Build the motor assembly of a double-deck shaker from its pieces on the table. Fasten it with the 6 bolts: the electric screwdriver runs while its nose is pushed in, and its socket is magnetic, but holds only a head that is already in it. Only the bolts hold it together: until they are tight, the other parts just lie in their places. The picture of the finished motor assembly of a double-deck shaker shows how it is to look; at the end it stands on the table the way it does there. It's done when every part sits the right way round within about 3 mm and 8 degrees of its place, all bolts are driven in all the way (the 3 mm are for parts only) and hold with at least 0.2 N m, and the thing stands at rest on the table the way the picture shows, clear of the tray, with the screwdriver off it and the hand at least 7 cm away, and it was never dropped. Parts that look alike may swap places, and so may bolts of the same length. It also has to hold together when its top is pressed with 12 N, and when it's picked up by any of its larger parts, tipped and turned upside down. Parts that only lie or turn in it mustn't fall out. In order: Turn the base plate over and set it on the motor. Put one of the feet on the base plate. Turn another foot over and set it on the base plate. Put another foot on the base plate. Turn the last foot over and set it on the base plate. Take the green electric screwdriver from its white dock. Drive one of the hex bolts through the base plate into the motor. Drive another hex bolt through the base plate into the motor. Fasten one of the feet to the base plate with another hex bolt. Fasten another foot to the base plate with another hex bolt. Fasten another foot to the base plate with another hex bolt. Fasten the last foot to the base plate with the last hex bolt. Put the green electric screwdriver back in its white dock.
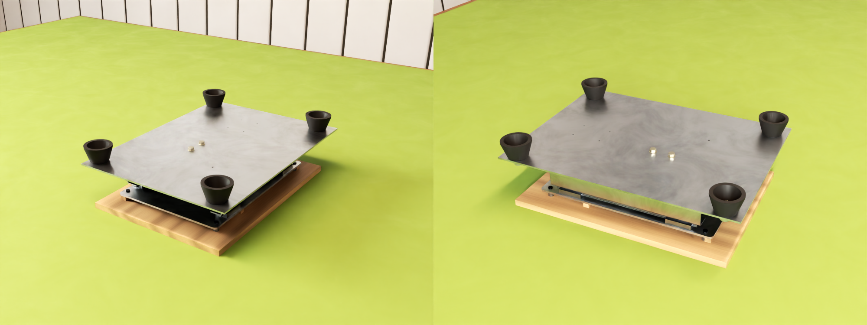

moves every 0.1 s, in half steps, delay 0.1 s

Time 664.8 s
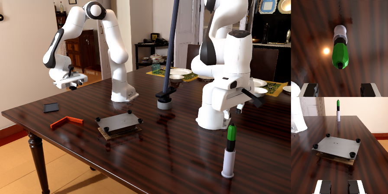C520 R399609601575510435435500424019e419503660 L579596449502600498419501442050e600496557

hold
hold
hold
hold
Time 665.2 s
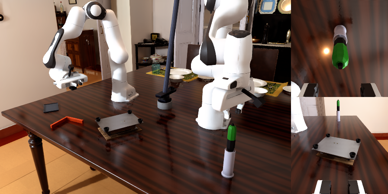C520 R399609601575510435435500424019e419503660 L579596449502600498419501442050e600496557

done
